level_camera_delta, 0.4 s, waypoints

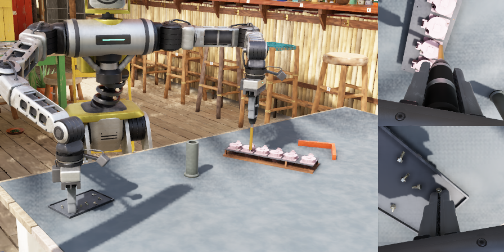R -288 574 1163, 0 100 0, 22 0 -97, 2. L 223 424 1581, 0 100 0, -39 0 -92, 30. Base. Camera 589, 1 29 96, 100 -2 0

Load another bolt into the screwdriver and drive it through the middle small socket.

R500500500500500500498 L501502499500500500470 B500500500
